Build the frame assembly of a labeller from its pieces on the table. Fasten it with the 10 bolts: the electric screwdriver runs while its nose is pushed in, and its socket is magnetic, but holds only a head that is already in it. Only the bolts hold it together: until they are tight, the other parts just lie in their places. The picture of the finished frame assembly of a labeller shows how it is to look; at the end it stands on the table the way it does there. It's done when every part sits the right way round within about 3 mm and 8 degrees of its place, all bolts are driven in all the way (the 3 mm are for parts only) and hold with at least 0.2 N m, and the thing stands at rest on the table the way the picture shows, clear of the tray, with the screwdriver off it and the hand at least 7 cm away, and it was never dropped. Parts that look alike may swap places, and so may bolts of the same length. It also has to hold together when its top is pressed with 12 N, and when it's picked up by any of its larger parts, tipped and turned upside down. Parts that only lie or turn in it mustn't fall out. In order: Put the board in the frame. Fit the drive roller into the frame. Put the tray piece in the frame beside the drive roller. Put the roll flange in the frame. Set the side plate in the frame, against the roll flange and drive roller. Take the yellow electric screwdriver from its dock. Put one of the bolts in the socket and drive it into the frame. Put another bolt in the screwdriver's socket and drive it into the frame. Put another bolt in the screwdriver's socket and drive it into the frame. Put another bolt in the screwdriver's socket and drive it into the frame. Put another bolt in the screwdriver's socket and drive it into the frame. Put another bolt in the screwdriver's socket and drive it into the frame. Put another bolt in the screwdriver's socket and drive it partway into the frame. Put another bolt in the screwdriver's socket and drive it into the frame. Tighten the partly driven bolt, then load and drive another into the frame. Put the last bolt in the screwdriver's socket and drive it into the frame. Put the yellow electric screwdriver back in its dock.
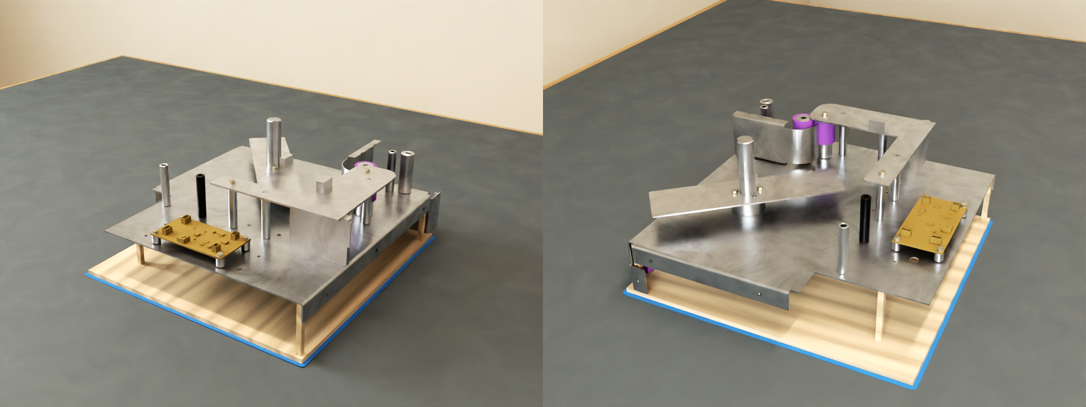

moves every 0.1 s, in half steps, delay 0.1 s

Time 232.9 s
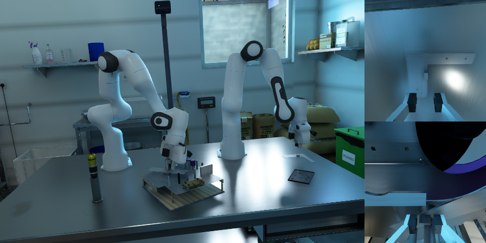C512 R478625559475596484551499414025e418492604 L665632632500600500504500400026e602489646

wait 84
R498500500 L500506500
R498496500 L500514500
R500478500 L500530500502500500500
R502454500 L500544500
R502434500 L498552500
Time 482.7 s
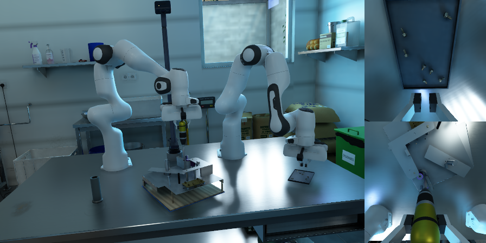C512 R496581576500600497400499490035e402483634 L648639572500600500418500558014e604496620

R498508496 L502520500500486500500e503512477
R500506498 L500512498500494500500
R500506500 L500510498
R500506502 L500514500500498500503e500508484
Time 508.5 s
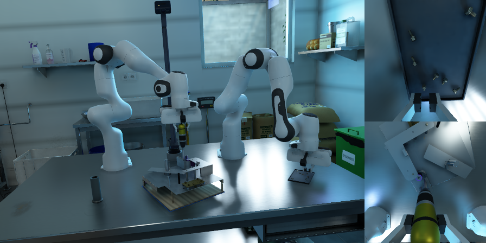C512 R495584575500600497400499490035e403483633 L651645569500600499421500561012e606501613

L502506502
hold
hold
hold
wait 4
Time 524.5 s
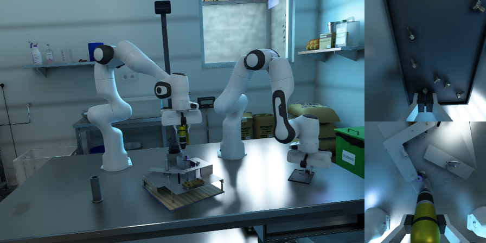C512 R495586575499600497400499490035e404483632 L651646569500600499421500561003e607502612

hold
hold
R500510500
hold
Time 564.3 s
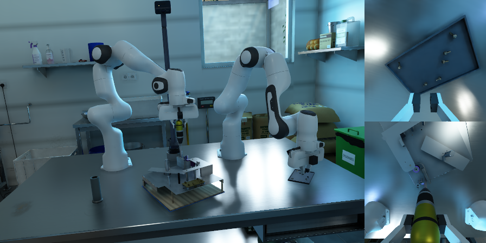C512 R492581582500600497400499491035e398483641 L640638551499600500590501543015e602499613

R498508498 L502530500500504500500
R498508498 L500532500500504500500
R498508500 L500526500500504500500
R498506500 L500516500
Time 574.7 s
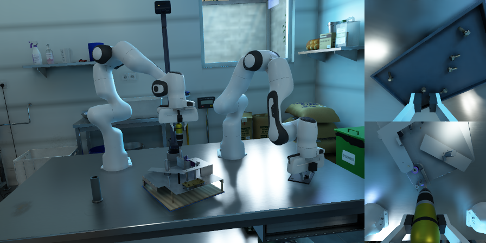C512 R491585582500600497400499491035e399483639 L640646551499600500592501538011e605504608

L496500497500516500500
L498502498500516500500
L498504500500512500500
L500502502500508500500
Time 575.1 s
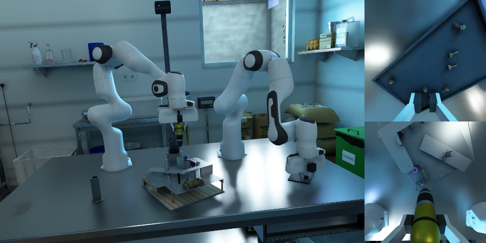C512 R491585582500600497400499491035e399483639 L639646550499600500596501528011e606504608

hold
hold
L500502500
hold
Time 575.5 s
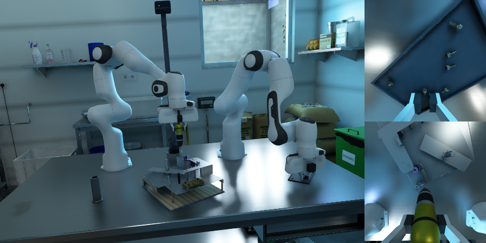C512 R491585582500600497400499491035e399483639 L639646551499600500597501526011e606504608

hold
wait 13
L500500500500500500497
L500500500500500500509
hold
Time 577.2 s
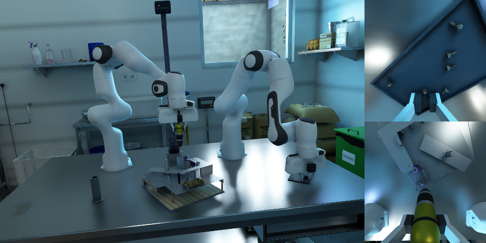C512 R491585582500600497400499491035e399483639 L639646551499600500597501526011e606504608

L500500500500500500497
hold
hold
L500500500500500500497
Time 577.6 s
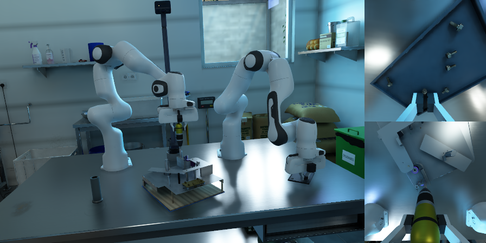C512 R491585582500600497400499491035e399483639 L639646551499600500597501526005e606504608

hold
hold
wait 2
L500500500500500500509
hold
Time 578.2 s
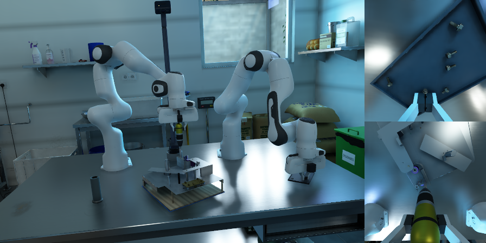C512 R491585582500600497400499491035e399483639 L639646551499600500597501526002e606504608

hold
hold
L500500500500500500509
hold
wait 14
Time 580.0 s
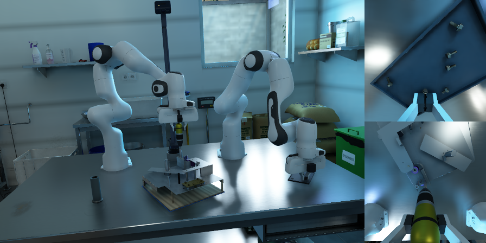C512 R491585582500600497400499491035e399483639 L639646551499600500597501526003e606504608

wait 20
R500500500
R500506500
R500510500
R500510500
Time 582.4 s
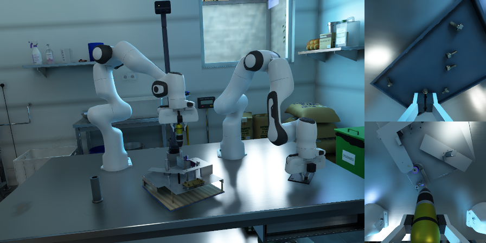C512 R491586582500600497400499491035e400483639 L639646551499600500597501526003e606504608

R500508500
R500508500
R500508500
hold
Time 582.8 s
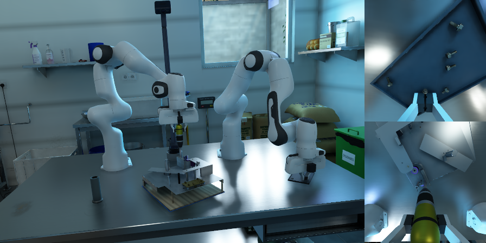C512 R491586582499600497400499491035e400483638 L639646551499600500597501526003e606504608

R498510502
hold
hold
R500508500
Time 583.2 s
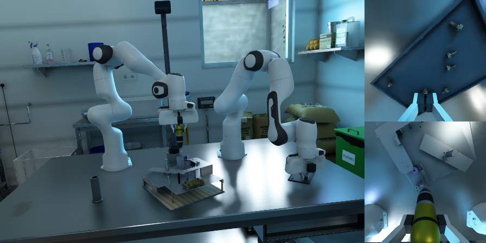C512 R491586582499600497400499491035e400483638 L639646551499600500597501526003e606504608

hold
hold
hold
R498510502
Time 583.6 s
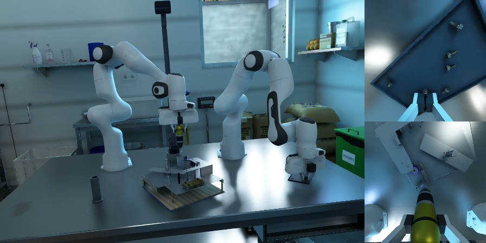C512 R491587582499600497400499491035e400483638 L639646551499600500597501526003e606504608

hold
hold
R500508500
hold
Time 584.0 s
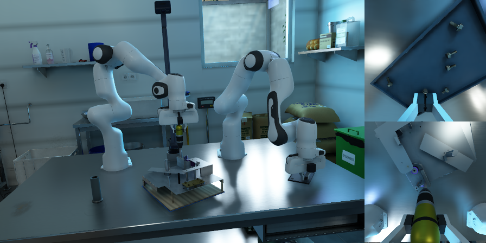C512 R491587582499600497400499491035e400483638 L639646551499600500597501526003e606504608

hold
hold
R498510502
hold
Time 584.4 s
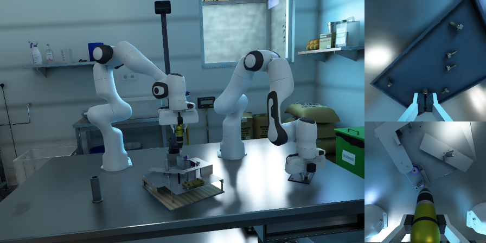C512 R491587582499600497400499491035e401483638 L639646551499600500597501526003e606504608

hold
hold
hold
hold
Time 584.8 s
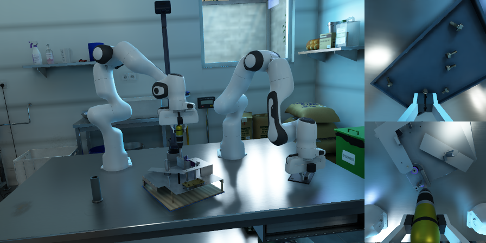C512 R491587582499600497400499491035e400483638 L639646551499600500597501526003e606504608

hold
R500510500
hold
hold
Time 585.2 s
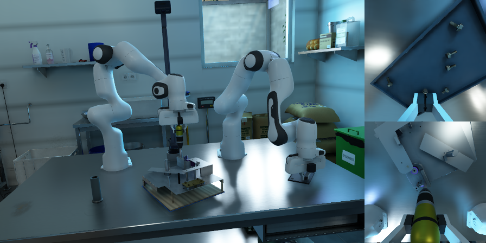C512 R492587582499600497400499491035e401483638 L639646551499600500597501526003e606504608

R498508502
hold
hold
hold
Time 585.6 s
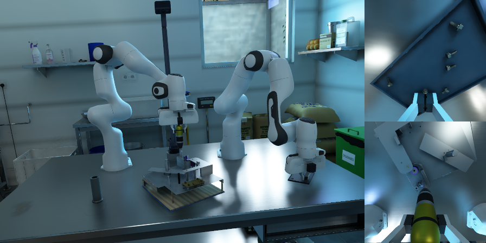C512 R491587582499600497400499491035e401483638 L639646551499600500597501526003e606504608

R500508500
hold
hold
hold
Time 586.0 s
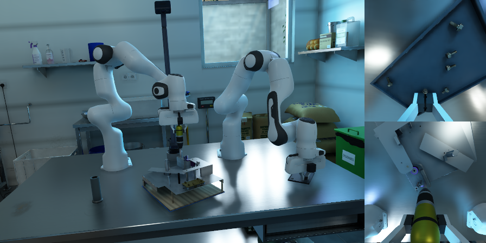C512 R491587582499600497400499491035e401483638 L639646551499600500597501526003e606504608

hold
R498510502
hold
hold
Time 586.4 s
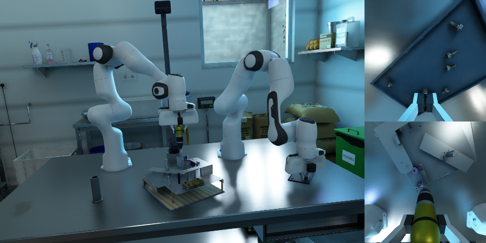C512 R491587582499600497400499490035e401483638 L639646551499600500597501526003e606504608

R500508500
hold
R500510500
hold
R498510502
hold
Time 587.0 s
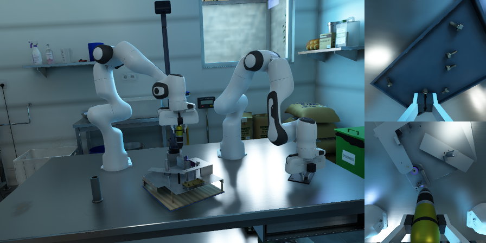C512 R492587582499600497400499491035e401483637 L639646551499600500597501526003e606504608

hold
hold
hold
hold
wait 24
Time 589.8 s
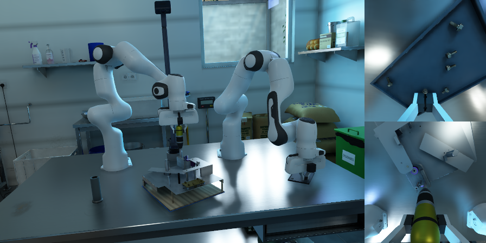C512 R491587582499600497400499491035e401483638 L639646551499600500597501526003e606504608

hold
hold
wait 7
L500498500
L500494500
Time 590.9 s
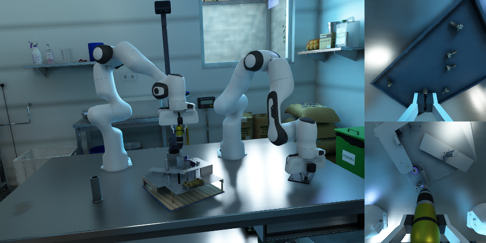C512 R491587582499600497400499491035e401483638 L639646551499600500597501526003e606504608

R498506502 L498488500
R500498502 L492472499500498502500
R502488502 L482458500501494506500
R500470502 L456452499500484516500
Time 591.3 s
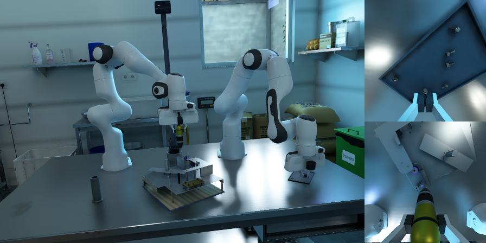C512 R492586582499600497400499491035e400483638 L638642551498600500596502527003e605502610

R500448504 L428460501503474528500
R504424503 L408464503504468534500
R508418497 L398466506507464539500
R522418485 L392464505511462541500
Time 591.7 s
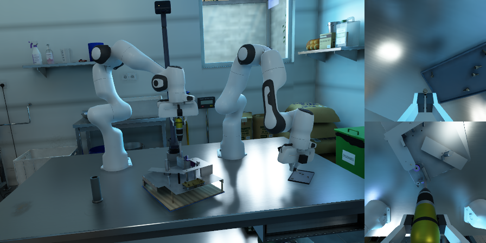C512 R492575582500600497400500490035e397483642 L622634551479598499587519546003e600496617

R539430475 L390464503513464543500
R559442458 L388466504515466542500
R574454447502500498500 L388468506517466542500
R582460442 L386468506521468542500
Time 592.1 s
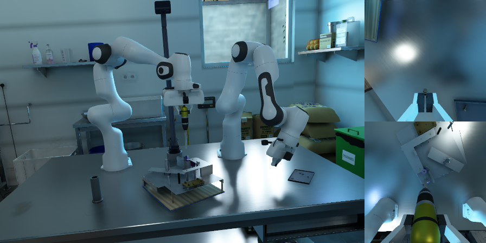C512 R502561576499600497400499490035e400483639 L599626552452588498563536569003e594491621

R584464443 L384468506523470543500
R584468445 L384466504525470543500
R584476445 L387464502527472543500e492498503
R579480450500500496500 L388462504529476543500
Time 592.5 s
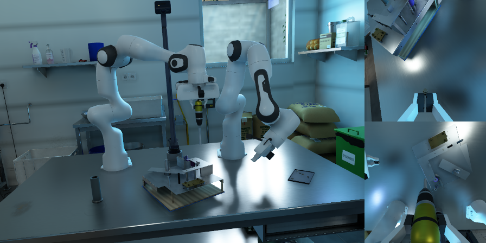C512 R519554564500600498400499490035e411486620 L575619553429570498534536587003e589489623

R567484458 L390466507531478543500
R545488474 L390468509531478543500
R523498489 L390470509533480542500
R508500497 L394470509533484540500
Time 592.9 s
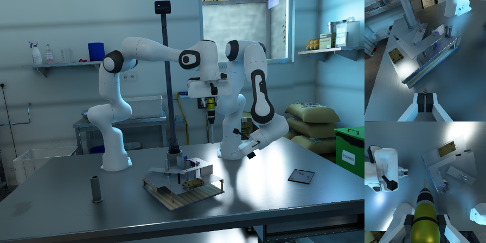C512 R531552557501600498400501490035e421492607 L552612555412547498509521597003e587489622

L402472510531488539500
R500498500 L428476507524492529500
L458482503514496518500
L482490500507498509500
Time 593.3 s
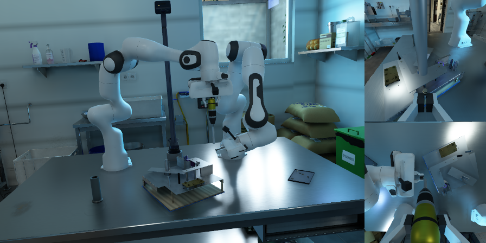C512 R532552557501600498400501490035e422493607 L534607556403526498498503600003e587491619

hold
hold
L500500500
hold
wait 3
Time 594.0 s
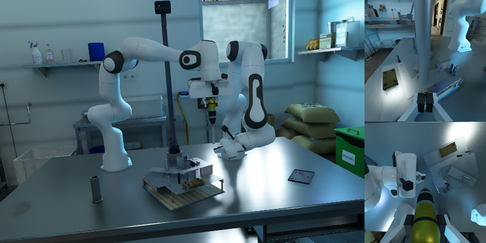C512 R532552557501600498400501490035e422493607 L533606556403523498498500600003e587491618

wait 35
R500500500
R502502500
R502508500
R500516500
R500522500
R500522502 L500500500500500502500
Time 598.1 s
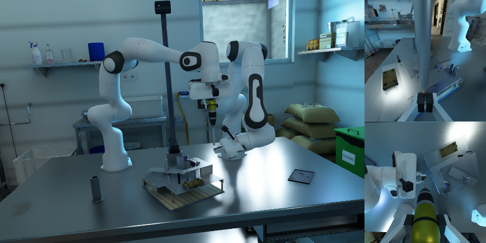C512 R532554556501600498400501490035e422493606 L533606556403523498498500600003e587491618

R500516502 L498500500500500504500
R500512502 L498500500499500512500e531514486
R498508500 L498498500498500520500
L498496500499500528500
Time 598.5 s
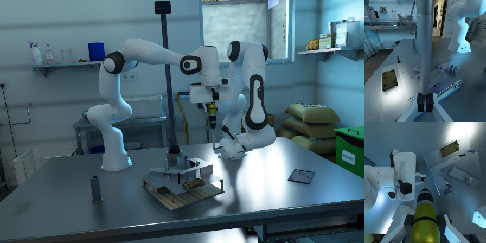C512 R532558557501600498400501490035e422493606 L533606556402520498498501600003e590492617

R500506498 L498496500499500528500
R500510498 L498496500501500522500
R500514498 L498496500499500512500
R500512498
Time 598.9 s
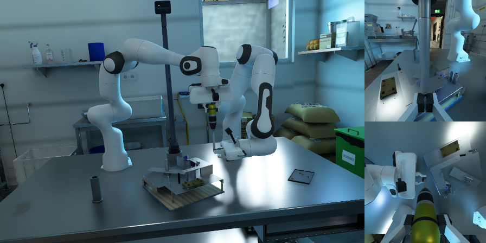C512 R532559557501600498400501490035e422493606 L532606556400502498498500600003e600499611

R500514500 L500498500500500502500
R500510502
hold
R500502502
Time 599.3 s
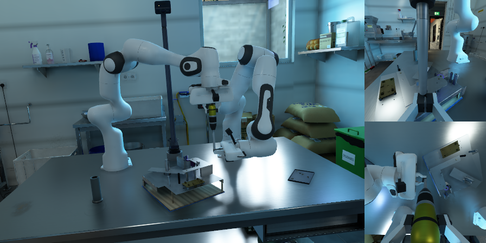C512 R532559556501600497400501490035e423493606 L532607556400502498498500600003e601500610

R500500502 L502496500500498504500
hold
R500504502
hold
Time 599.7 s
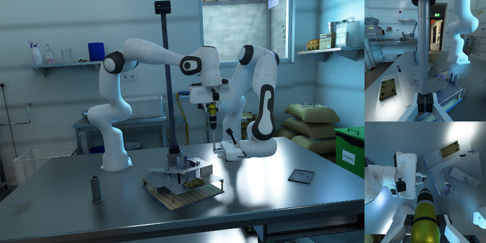C512 R532558557501600497400501490035e423493606 L532606556400500497497500600003e601500610

hold
hold
hold
R500504500
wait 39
R500502502
R500496500
R500488500
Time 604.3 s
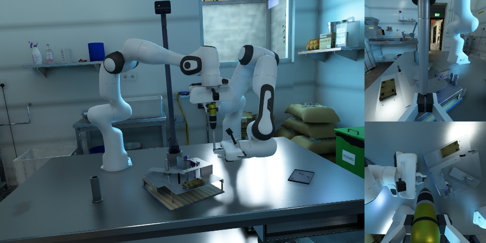C512 R532558557501600498400501490035e423493606 L532606556400500497497500600003e601500610

R500478498
R500468496 L500500500
R498468496
R498476498
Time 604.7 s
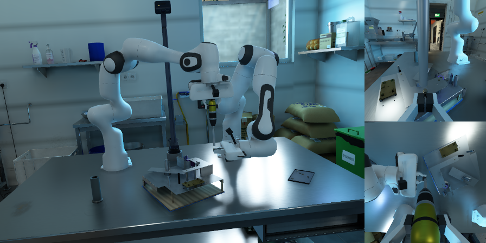C512 R532554556501600498400501490035e422493606 L532606556400500497497500600003e601500611

R498488498
R500494500
hold
hold
hold
